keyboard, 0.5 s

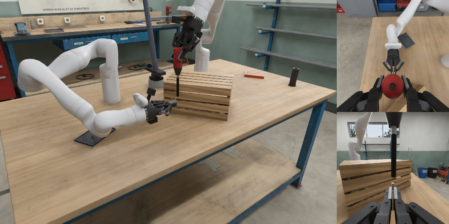R 15 427 944, 82 -1 58, 58 0 -82, 2. L 41 214 961, -44 84 -32, -57 1 82, 37. Camera 534, 0 44 90, 100 0 0

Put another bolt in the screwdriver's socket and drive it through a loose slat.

R> d5 w4 x2 L> x10
